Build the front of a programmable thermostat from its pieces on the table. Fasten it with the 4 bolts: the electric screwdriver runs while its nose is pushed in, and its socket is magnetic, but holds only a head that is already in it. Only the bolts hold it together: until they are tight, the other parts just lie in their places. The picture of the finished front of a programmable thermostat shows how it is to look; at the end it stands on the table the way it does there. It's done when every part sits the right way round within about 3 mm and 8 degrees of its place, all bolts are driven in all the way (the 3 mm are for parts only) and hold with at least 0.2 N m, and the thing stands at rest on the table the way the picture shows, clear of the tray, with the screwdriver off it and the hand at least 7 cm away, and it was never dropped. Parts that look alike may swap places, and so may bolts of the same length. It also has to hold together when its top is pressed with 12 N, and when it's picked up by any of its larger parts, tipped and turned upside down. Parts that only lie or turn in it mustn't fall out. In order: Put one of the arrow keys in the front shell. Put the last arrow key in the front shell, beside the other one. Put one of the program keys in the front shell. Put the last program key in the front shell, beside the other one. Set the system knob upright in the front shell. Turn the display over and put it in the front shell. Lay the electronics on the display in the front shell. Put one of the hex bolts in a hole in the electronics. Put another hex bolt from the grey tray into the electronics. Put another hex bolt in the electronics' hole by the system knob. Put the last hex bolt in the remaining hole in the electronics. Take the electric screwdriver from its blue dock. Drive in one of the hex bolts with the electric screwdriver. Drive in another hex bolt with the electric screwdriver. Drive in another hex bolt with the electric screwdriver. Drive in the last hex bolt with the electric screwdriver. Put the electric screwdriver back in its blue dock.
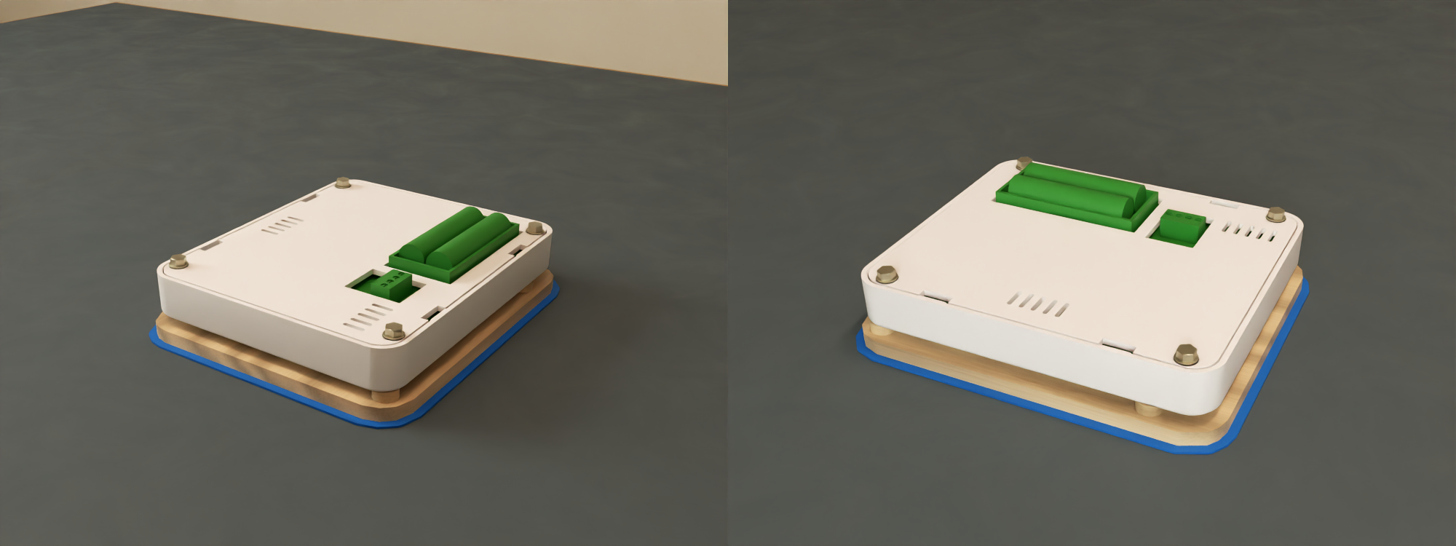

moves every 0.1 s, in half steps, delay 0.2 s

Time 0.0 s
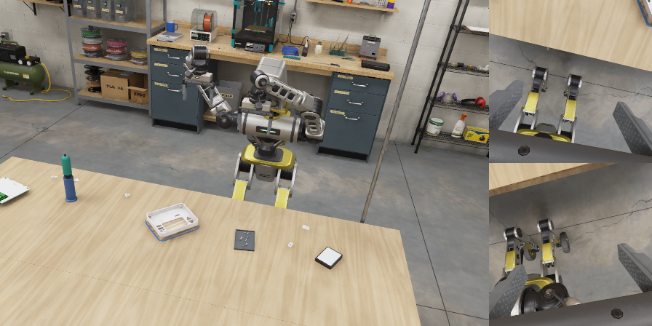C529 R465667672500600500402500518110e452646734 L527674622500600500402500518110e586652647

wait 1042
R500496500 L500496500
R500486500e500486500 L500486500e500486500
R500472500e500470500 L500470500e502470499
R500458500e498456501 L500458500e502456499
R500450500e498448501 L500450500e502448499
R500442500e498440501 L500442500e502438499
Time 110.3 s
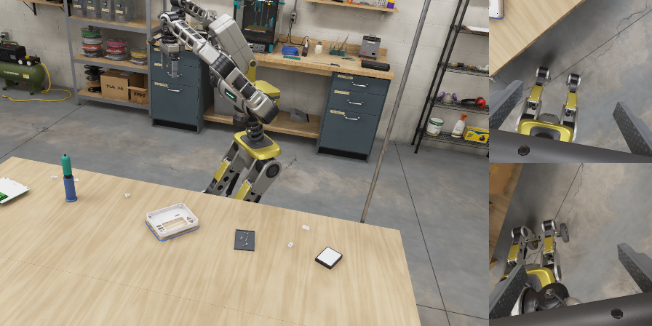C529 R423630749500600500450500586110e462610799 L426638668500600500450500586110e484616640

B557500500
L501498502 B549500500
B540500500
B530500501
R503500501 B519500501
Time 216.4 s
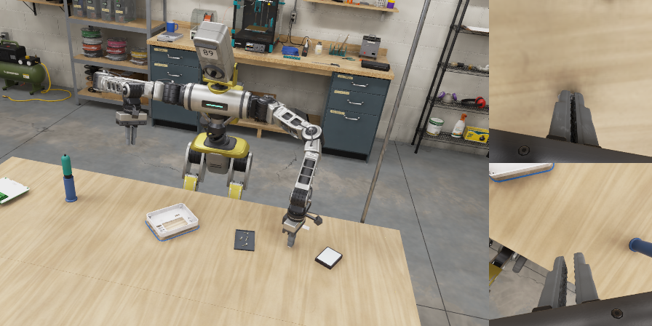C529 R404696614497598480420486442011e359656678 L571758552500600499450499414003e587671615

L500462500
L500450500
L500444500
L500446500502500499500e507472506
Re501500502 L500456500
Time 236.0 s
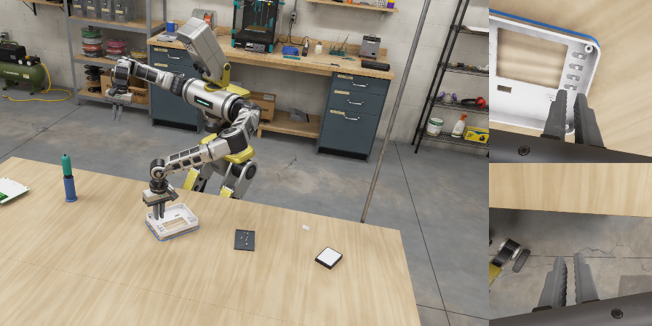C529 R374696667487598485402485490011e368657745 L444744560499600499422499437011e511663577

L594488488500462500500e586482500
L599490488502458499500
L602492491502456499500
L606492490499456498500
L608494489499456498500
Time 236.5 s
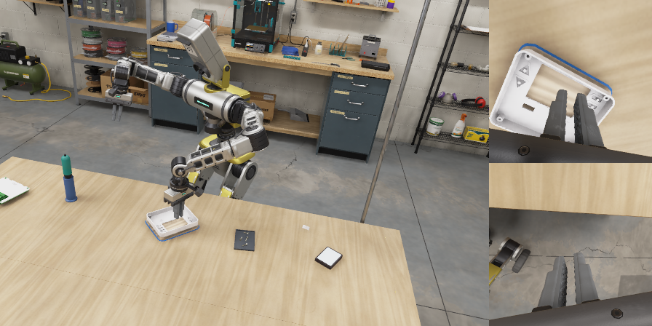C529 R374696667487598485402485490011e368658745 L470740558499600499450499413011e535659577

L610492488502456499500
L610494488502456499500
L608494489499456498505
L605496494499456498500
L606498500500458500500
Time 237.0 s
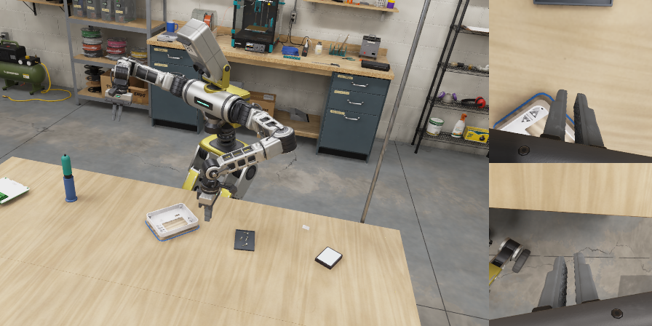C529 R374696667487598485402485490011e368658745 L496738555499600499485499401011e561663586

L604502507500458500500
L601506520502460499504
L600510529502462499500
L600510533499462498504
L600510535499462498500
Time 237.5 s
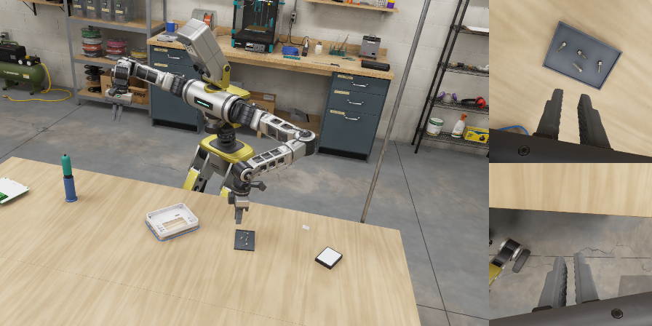C529 R374696667487598485402485490011e368658745 L526738558499600499527500404020e581673604

L600512533502462499504
L602514532502462499500
L602518532499462498504
L600516533499462498500e523522583
L600514533500462500504
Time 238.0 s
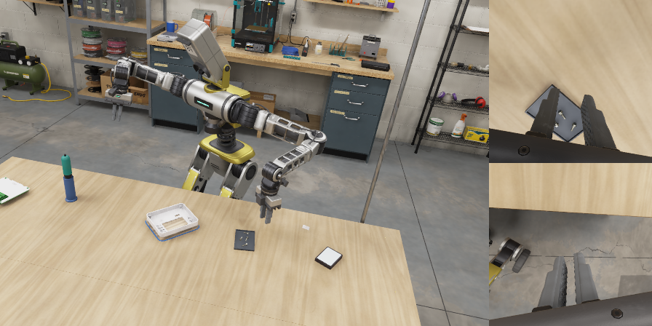C529 R374696667487598485402485490011e368658745 L553742567500600499559499419032e593680627

L602514532500462500500
L603514532502462499503e507512564
L594516529502464499500
L580522526500468500500
L560526521499476498500
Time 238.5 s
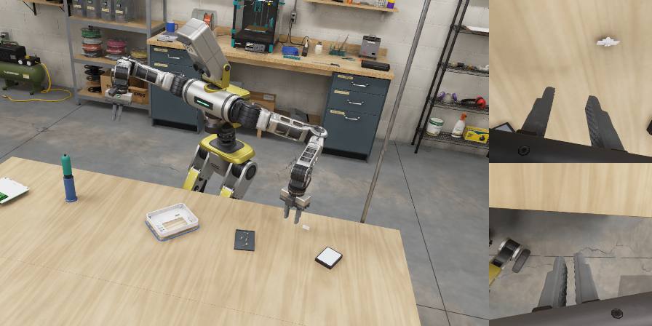C529 R374696667487598485402485490011e368657745 L577745575500600500581500441039e596684646

L543524515499486498500
L523520510500492500500
L510516504500496500504
hold
L500504500500500500497
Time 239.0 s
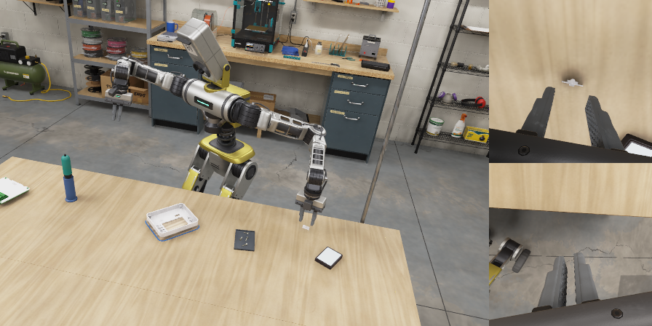C529 R374696667487598485402485490011e368657745 L589751579500600500590500455041e596685651

hold
hold
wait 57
L500502500
L499506498
L499512498
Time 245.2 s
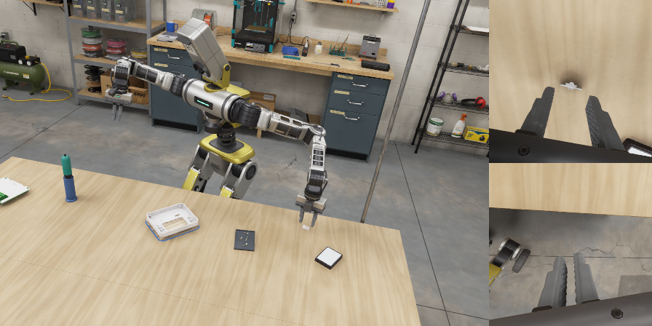C529 R374696667487598485402485490011e368657745 L590752579500600500590500456040e596685651

L497518499
L497522499499502498500e497512497
L498522501
L500518500500500500500
L500512500
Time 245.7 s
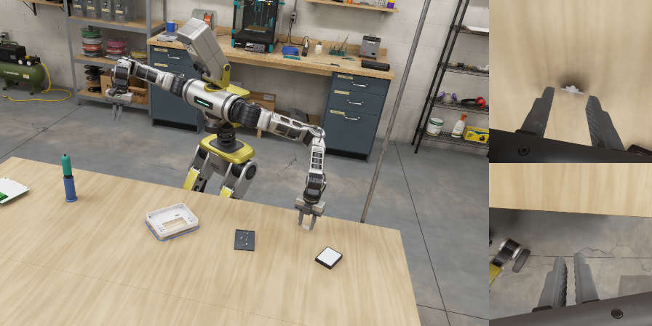C529 R374696667487598485402485490011e368657745 L589757579501600499589499455040e595687650

L499506498
hold
hold
L500500500500500500483
hold
hold
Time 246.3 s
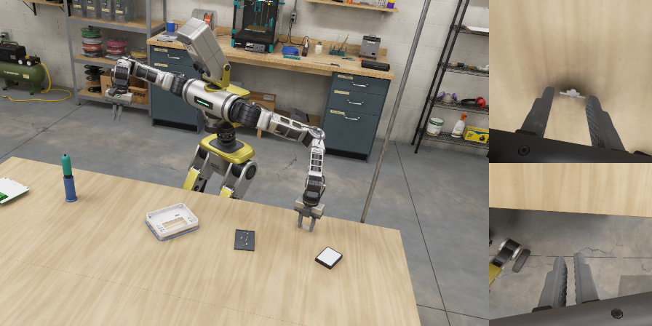C529 R374696667487598485402485490011e368657745 L589759579501600499589499455039e595688649

hold
L500500500500500500493
hold
L500500500500500500504
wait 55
L501498502
L503492501501502497500
L509486501503508492500
L518480501505516485500
L530476505507526474500
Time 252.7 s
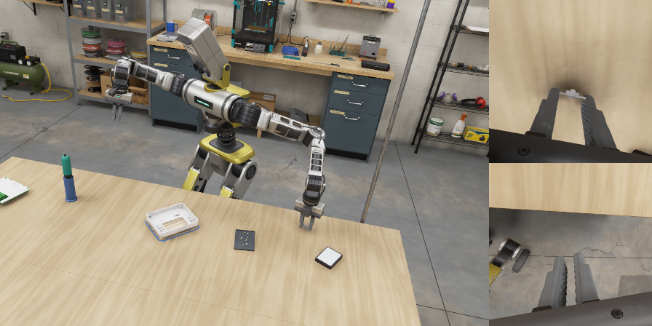C529 R374696667487598485402485490011e368657745 L590757579503600501588498453028e595687649

L541474509511536463500
L549472510517544456500
L553472509522548454500e505460476
L552472507524550453500
L547470505527548455500
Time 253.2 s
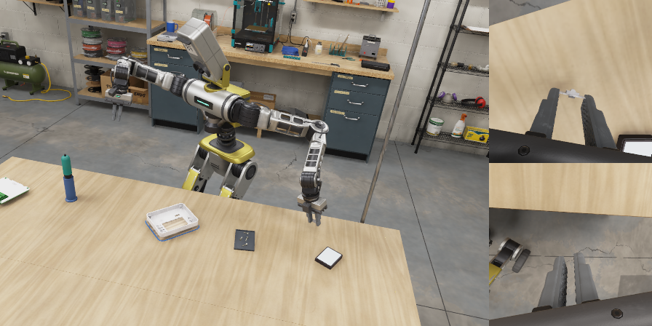C529 R374696667487598485402485490011e368658745 L601750581537593506563480425028e597677645

L544466502531548455500
L542466496533548454500
L539464495534546456500
L535462495537546457500
L529462492538544456500
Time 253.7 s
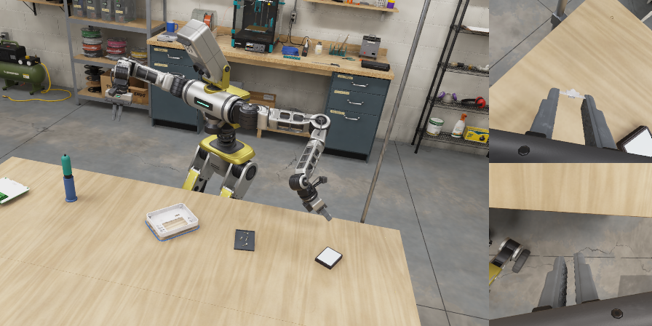C529 R374696667487598485402485490011e368658745 L614741581576565503511492401028e596667636

L523464488541544457500
L520466485542542459500
L518466482543540457500e490488470
L514466481543538457500
L510468481545538456500
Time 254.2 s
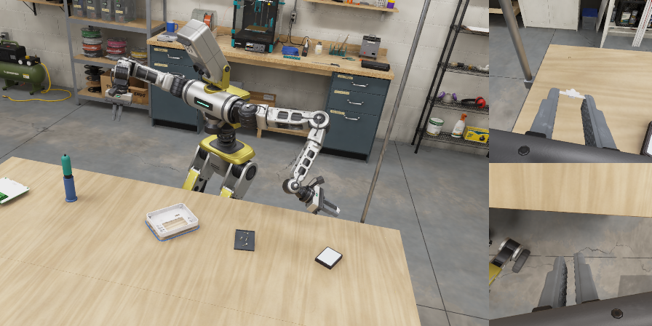C529 R374696667487598485402485490011e368658745 L619732578593536490479528406028e593660627

L505472481546538458500
L502476478546536458500
L497478476545534456500
L493478477547534455500
L491482478547532455500
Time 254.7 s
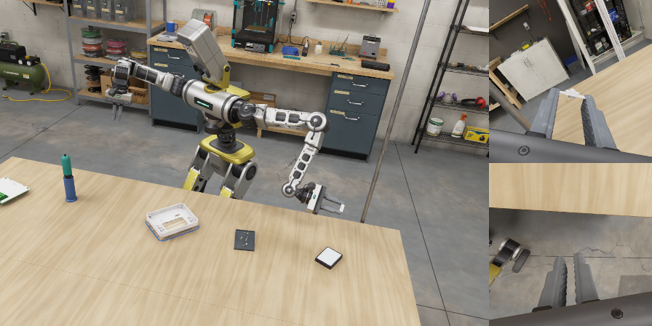C529 R374696667487598485402485490011e368658745 L620725572594507466472573437028e590658619

L488486477546532453500
L487492477546532453500
L483496479544532454500
L479500480543532452500
L475504482542532450500
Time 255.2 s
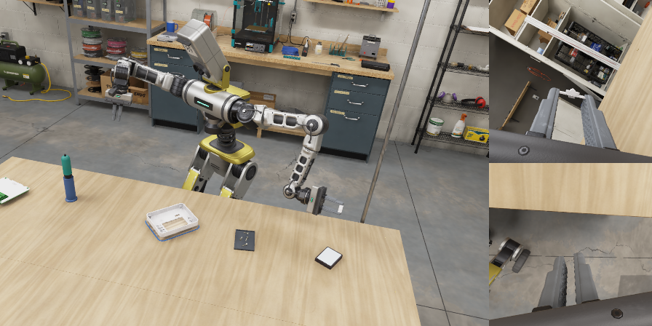C529 R374696667487598485402485490011e368658745 L616722566576490435500599484028e587657613

L474508483542532450500
L472512485542534450500
L472518490541534451500e498502494
L469524493541534451500
L468528496538536450500
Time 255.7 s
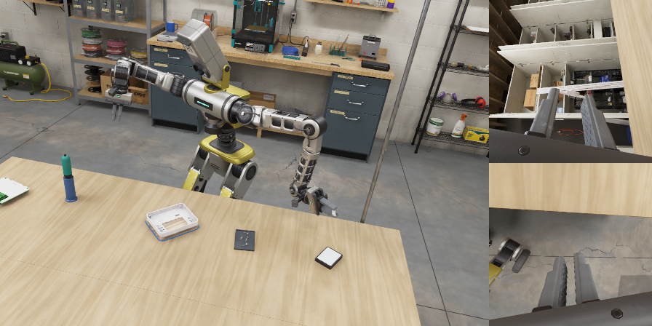C529 R374696667487598485402485490011e368658745 L609725562547491412545588515028e584658610

L468530500537538448500
L467534505536538451500
L468538511534540452500
L468544517532544452500
L468546522532546452500
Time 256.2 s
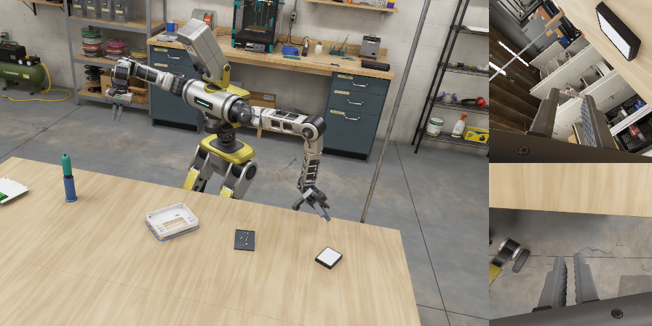C529 R374696667487598485402485490011e368657745 L600734563512509401585551515028e583658607

L470546527531546453500
L470548534530548456500
L473550539528550458500
L479550543527552461500
L482548542523546467500
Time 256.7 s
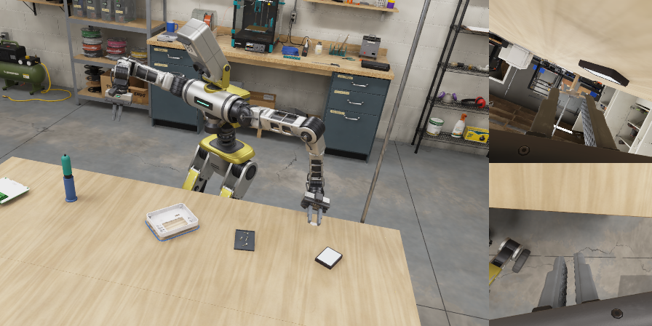C529 R374696667487598485402485490011e368657745 L592747572478538410597512481028e582659606

L485542538518538475500
L489534526513528484500
L493524516507516491500
L496516506503506497500
L498510501
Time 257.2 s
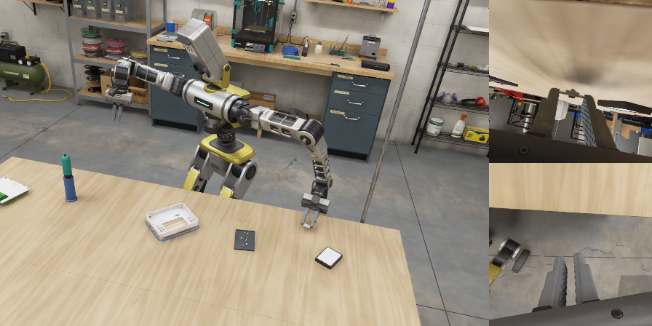C529 R374696667487598485402485490011e368657745 L589756579463553424590500456028e582662605

L500504500500500500500
L500504500
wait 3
L500504500502500499506
hold
L500504500502498499515
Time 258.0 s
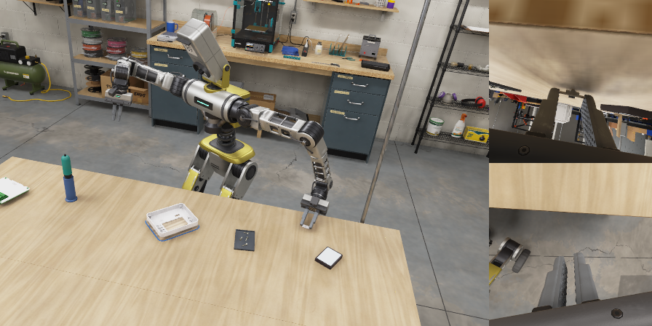C529 R374696667487598485402485490011e368657745 L589757580463553424589499455028e582663604

hold
L499496498500500500492
L501492497
L502488499501502497500
L500484500502506488500
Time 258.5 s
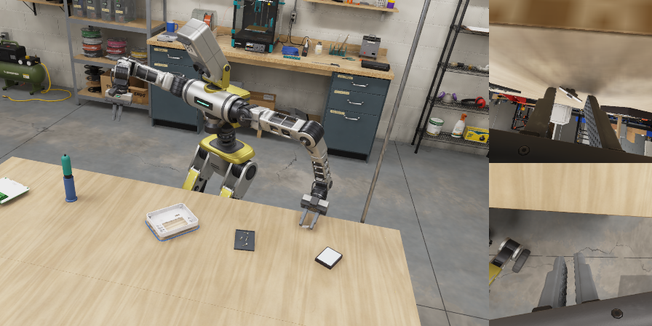C529 R374696667487598485402485490011e368657745 L589756580463554424590499455035e582662605

L497482499504512479497
L497486499507520469507
L500492500509528459496e494442511
L503496501513534452500
L502498499514540449496
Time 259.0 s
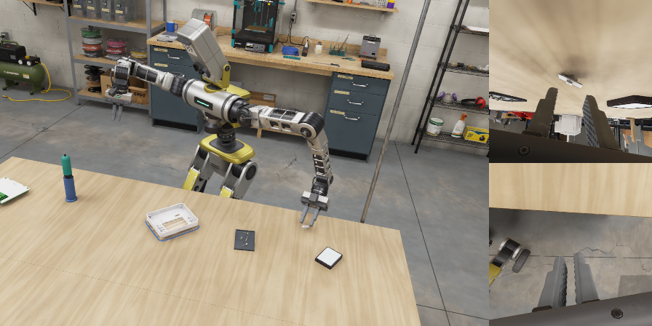C529 R374696667487598485402485490011e368657745 L589753579467568434578480440028e580651606

L501500502517544450500
L501500502517546452496
L502500504519550456500
L502498504522552459497
L503498501523552461500
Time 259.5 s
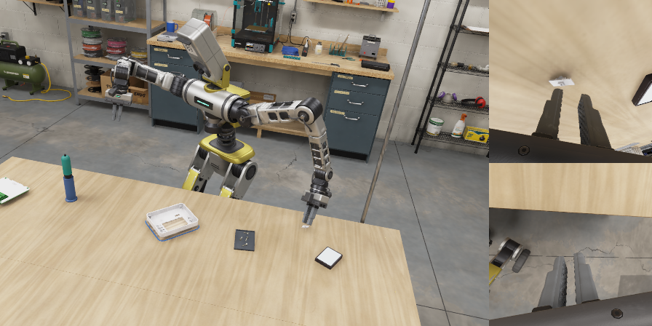C529 R374696667487598485402485490011e368657745 L590753580478587455538466414021e575638606

L503498501523554465496
L502498504524554469500
L503498503527554472500
L503498501525550477500
L503496501523544482497
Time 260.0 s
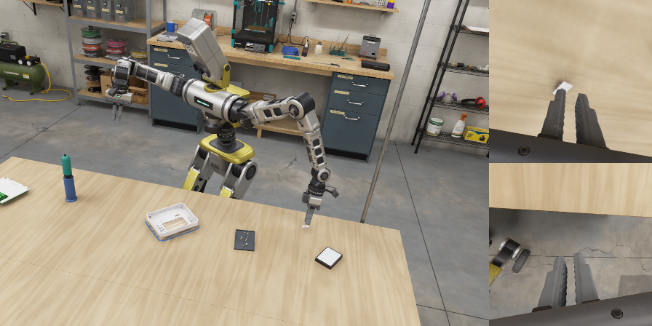C529 R374696667487598485402485490011e368657745 L591752580494599487476486404014e564633599

L501496502517532489500
L500498500512522493500
L500500500507512497500
hold
hold
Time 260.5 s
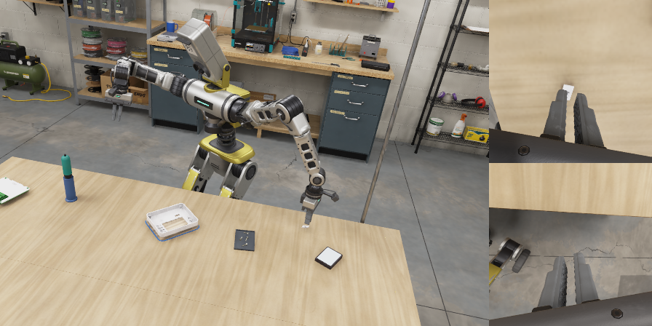C529 R374696667487598485402485490011e368657745 L591751581500600500455500411011e555635592

hold
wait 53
L500500500498500496500
L498502501495500489500
L494506502491498482500
L495512504486496471500
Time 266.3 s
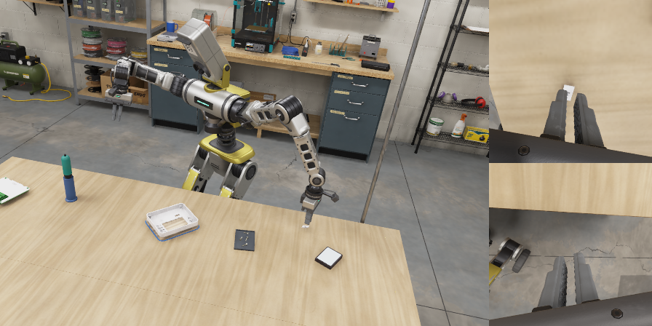C529 R374696667487598485402485490011e368657745 L591751581502600499455500411011e554634592

L494518507482496462500
L494520507484498466500e578502555
L499520503487498473500
L506516498492498481500
L504512498497500493489
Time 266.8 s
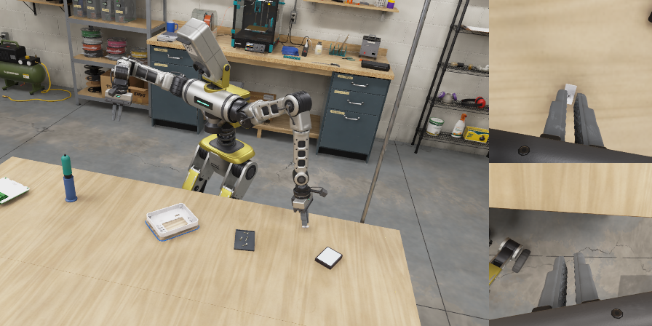C529 R374696667487598485402485490011e368657745 L589755582528595487457500410011e568633602

L504506498499500498500
hold
hold
hold
hold
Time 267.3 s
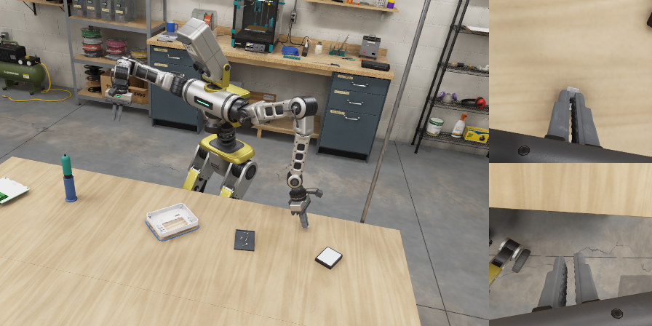C529 R374696667487598485402485490011e368657745 L590757582534593484457500409005e570635603

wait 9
L501496502
L500490500
L499480498
L499474498
L502472499
L502474499
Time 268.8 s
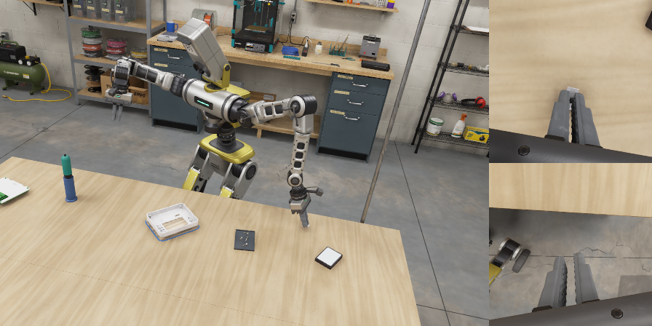C529 R374696667487598485402485490011e368657745 L590755582534593485458500409005e568632603

L500478500
L500484500
L500490500
hold
hold
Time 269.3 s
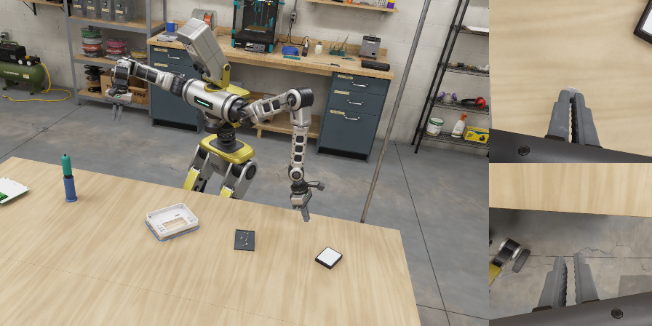C529 R374696667487598485402485490011e368657745 L590749582534593485457500409005e564627604

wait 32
L500498500
L500494500
L500486500
L501476502
L501470502
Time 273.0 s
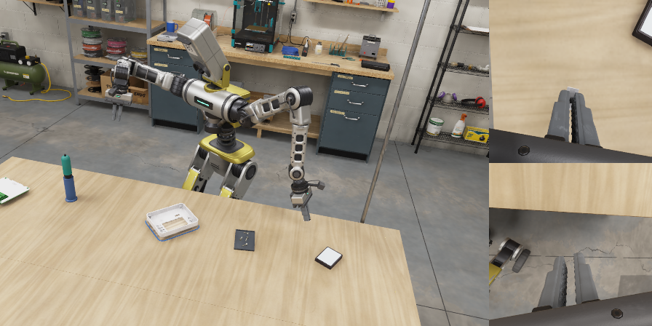C529 R374696667487598485402485490011e368657745 L590747582534593485458500409005e563626604

L500468500
L498472501
L500478500
L500484500
hold
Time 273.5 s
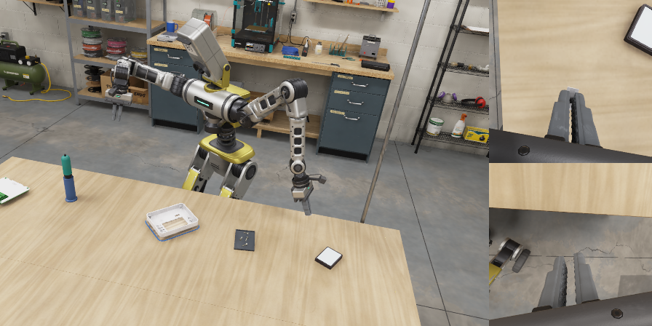C529 R374696667487598485402485490011e368657745 L590740582534593485457500410005e557620605

hold
hold
L502500499
B498500498
R499500507500502500500 L493500494500502500500 B488500488
R495500524500506500500 L477500481500506500500 B472501472
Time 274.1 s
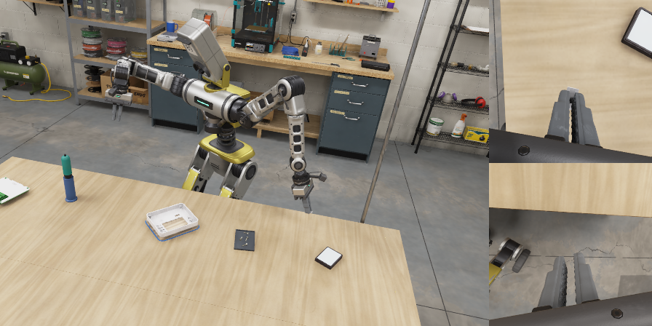C529 R374696667487598485402485490011e368657746 L590739582534593485457500409005e555619605

R492498544500510500500 L460498471500510500500 B457502457
R493498552498510501500 L450498468498512501500 B449502450
R496498543500508500500 L455500475498510501500 B449502449
R499498520500504500500 B456502456
R501500491500500500500 L507500501500498500500 B470501470
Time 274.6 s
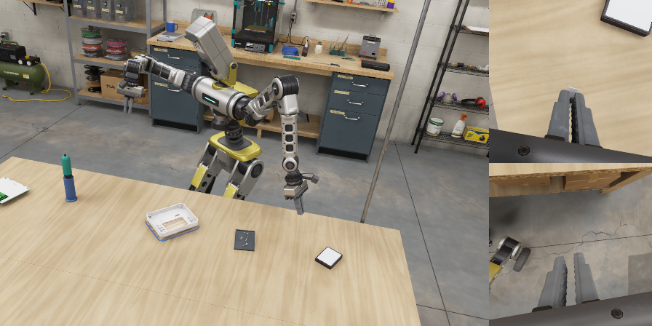C529 R383696705484598487402485510011e396660786 L578739578530593478440500420005e549619608

R500502463500494500500 L536502514500492500500 B487500488
R497502445502488499500 L557502522500488500500 B497500506
R499502434502484499500 L567502533502486499500 B498500523
R506500435500484500500 L573500542500484500500 B493500538
R508498441500486500500 L570500545500484500500 B489500552
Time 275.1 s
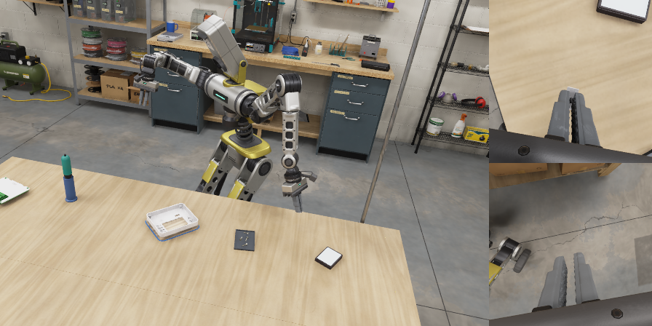C529 R392697712484598488402486511011e400658787 L586739584530593478440500420005e560619616

R511498446500486500500 L560502542500486500500 B486499562
R511500452500488500500 L547500537500488500500 B484499569
R510500466498492501500e495486467 L532500532500492500500 B483499572
R509500479498494501500 L521498524500494500500e507500508 B483499572
B484499568
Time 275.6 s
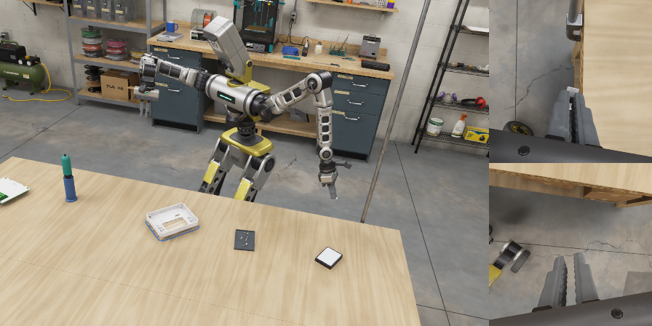C529 R405696678490598484404486477011e390654752 L630739621535593489470500405005e596619644

R495500504500502500500 L496498495502502499500 B487499559
R490498517500506500500 L485500480502506499500 B490499548
R481500527500508500500 L477500464500508500500 B492500534
R474502537500510500500 L470500452500510500500 B496500519
R472500544498512501500 L466500443500512500500 B503500506
